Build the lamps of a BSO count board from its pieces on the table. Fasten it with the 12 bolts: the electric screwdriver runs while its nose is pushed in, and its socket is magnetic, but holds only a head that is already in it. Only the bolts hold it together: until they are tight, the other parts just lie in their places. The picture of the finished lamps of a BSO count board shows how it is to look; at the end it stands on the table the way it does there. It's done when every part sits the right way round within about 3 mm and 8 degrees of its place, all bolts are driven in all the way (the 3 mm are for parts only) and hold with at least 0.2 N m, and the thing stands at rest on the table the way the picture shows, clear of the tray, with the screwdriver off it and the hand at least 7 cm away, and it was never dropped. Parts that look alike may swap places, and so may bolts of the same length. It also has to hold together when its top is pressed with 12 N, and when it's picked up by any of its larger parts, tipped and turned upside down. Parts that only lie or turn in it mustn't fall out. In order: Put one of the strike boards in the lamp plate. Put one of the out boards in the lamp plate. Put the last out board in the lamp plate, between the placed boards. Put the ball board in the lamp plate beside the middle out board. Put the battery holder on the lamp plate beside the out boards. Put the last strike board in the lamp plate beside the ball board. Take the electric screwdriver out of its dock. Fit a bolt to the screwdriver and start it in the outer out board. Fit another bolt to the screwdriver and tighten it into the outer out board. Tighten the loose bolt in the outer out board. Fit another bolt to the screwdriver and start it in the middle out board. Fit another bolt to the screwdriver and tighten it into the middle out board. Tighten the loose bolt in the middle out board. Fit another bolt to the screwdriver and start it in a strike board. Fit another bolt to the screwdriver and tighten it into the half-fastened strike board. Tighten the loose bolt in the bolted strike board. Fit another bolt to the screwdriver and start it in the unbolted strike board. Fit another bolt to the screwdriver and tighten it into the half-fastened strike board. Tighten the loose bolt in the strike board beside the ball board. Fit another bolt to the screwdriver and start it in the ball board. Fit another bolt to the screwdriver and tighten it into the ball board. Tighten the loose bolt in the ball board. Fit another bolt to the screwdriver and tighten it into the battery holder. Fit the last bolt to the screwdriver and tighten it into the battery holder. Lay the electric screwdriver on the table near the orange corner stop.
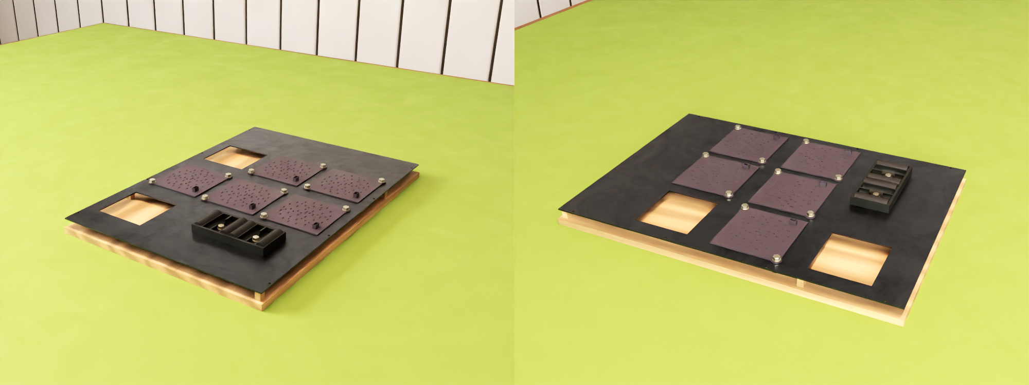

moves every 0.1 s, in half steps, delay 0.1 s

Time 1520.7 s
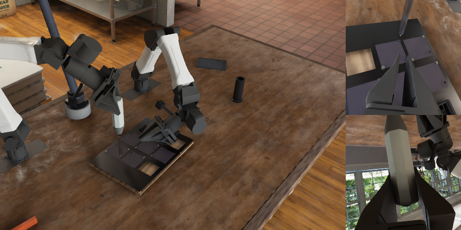C537 R465664471577564500503497600034 L480700481422551465452486586012

L498502491
R527454499
hold
hold
hold
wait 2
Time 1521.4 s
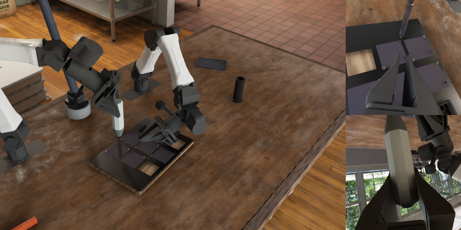C537 R465665471577564500503497600034 L480700480422551464452486586012

hold
hold
hold
hold
hold
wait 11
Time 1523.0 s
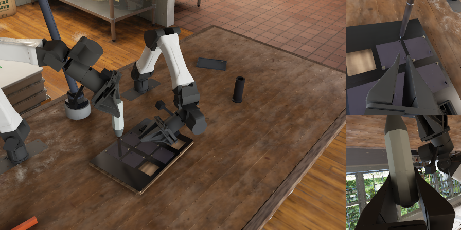C537 R465665471577564500503497600034 L480700480422551464452486586012

hold
hold
hold
hold
hold
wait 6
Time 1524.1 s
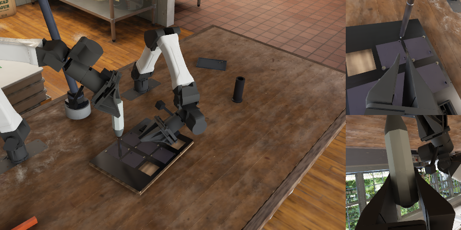C537 R465665471577564500503497600034 L480700480422551464452486586012

hold
hold
hold
hold
hold
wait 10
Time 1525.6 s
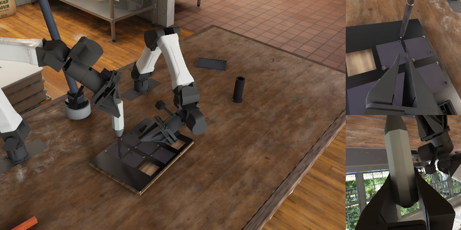C537 R465665471577564500503497600034 L480700480422551464452486586012

hold
hold
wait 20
R527454499
R527456499
R527460499
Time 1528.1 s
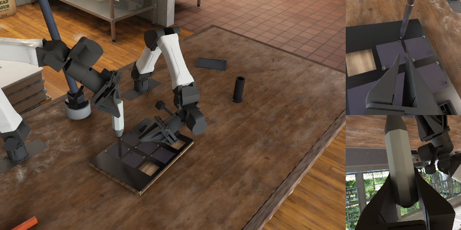C537 R465666471577564500503497600034 L480700480422551464452486586012

R527464499500502477500
R528466497
R530466497
R529464499
R530460497
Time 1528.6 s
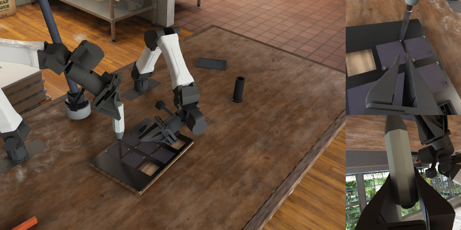C537 R465668471577564500503497600034 L480700480422551464452486586012

R528458497
R525460498
R525460500499500479500
hold
hold
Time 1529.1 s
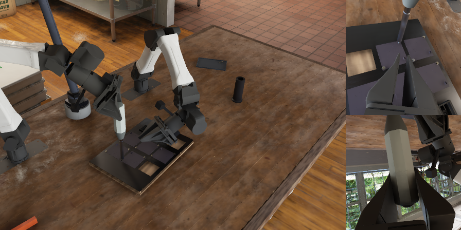C537 R466669471577563500503497600034 L480700480422551464452486586012

hold
hold
hold
hold
hold
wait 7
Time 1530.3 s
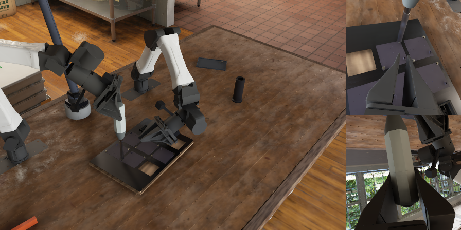C537 R466669471577563500503497600034 L480700480422551464452486586012

hold
hold
hold
hold
hold
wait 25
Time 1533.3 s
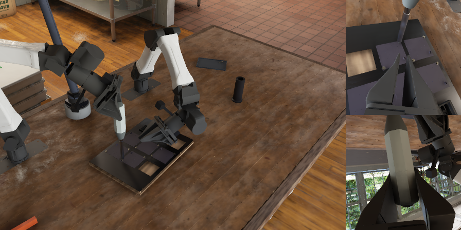C537 R466669471578563500503497600034 L480700480422551464452486587012

hold
hold
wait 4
R523452498
R525442498497500479500
R525436498
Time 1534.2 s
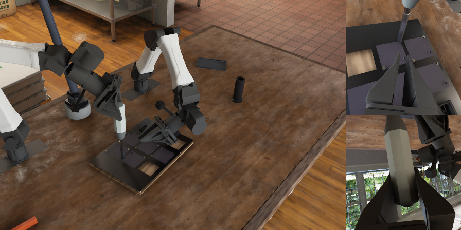C537 R466668471577563500503497600034 L480700480422551464452486587012

R523434498
R523432498496498476500
R524436496495498478500
R521444497495498480500
R517456498496498483500
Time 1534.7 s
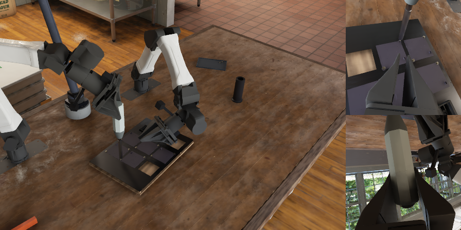C537 R465668471576564500502498600034 L480700480422551464452486587012

R521460497
R529458499498498477500
R532458498498500477500
R531462500
R527466499
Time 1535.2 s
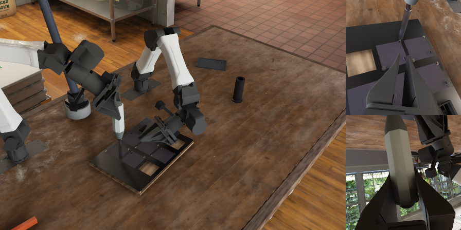C537 R465668471577564500502498600034 L480700480422551464452486587012

R527466499499500479500
R527462499
hold
hold
hold
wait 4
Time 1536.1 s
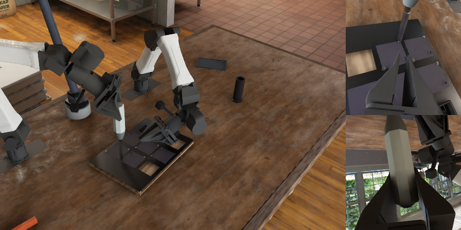C537 R465669471577564500502498600034 L480700480422551464452486587012

hold
hold
hold
hold
hold
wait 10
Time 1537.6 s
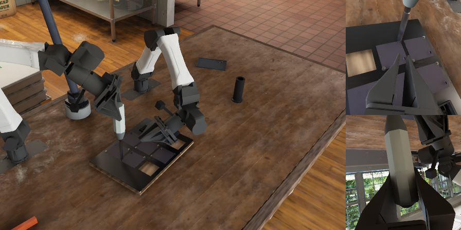C537 R465669471577564500502498600034 L480700480422551464452486587012

hold
hold
hold
hold
hold
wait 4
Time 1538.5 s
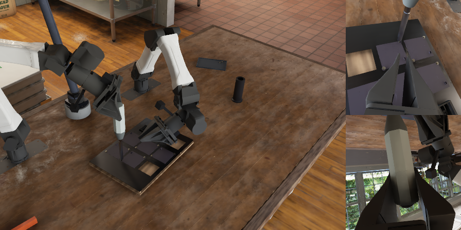C537 R465669471577564500502498600034 L480700480422551464452486587012

hold
hold
hold
hold
hold
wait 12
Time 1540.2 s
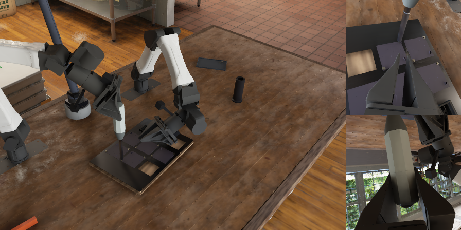C537 R466669471577564500502498600034 L480700480422551464452486587012

hold
R525454498499500479500
R525444498497500479500
R525438500
R523436498
R523434498500500477500
R525436498500502477500
R523448500499502479500
